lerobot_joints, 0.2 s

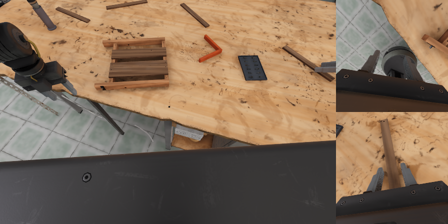R joints 81 73 -112 42 -27 53 -121, 534 -728 22, 61 36 -71, 51 -86 0, 43. L joints 116 53 -118 128 -75 8 -3, 416 349 87, 0 0 -100, 26 -97 0, 59. Torso joints 606. Base. Camera 112 -4 520, 44 -3 -90, -6 -100 0
{"right_j1.pos": 81.5, "right_j2.pos": 72.7, "right_j3.pos": -112.1, "right_j4.pos": 41.5, "right_j5.pos": -26.9, "right_j6.pos": 53.2, "right_j7.pos": -121.2, "right_grip.pos": 39, "left_j1.pos": 116.0, "left_j2.pos": 53.3, "left_j3.pos": -118.2, "left_j4.pos": 127.8, "left_j5.pos": -75.3, "left_j6.pos": 7.8, "left_j7.pos": -3.4, "left_grip.pos": 54, "t1.pos": 605.9, "forward.pos": 0.0, "left.pos": 0.0, "turn_left.pos": 0.0}

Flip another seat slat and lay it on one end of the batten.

{"right_j1.pos": 81.1, "right_j2.pos": 72.8, "right_j3.pos": -111.8, "right_j4.pos": 41.7, "right_j5.pos": -26.6, "right_j6.pos": 53.1, "right_j7.pos": -121.1, "right_grip.pos": 39, "left_j1.pos": 116.0, "left_j2.pos": 53.3, "left_j3.pos": -118.2, "left_j4.pos": 127.8, "left_j5.pos": -75.3, "left_j6.pos": 7.8, "left_j7.pos": -3.4, "left_grip.pos": 54, "t1.pos": 605.9, "forward.pos": 0.0, "left.pos": 0.0, "turn_left.pos": 0.0}
